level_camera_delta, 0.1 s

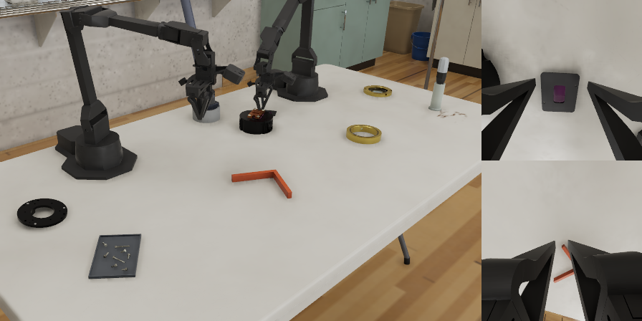R -94 511 1282, 1 100 0, 24 -1 97, 16. L 95 679 1786, 0 100 1, 20 -1 98, 66. Camera 703, 1 45 89, 100 -2 0

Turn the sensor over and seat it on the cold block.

R500500500500500500499 L499502499499500501500
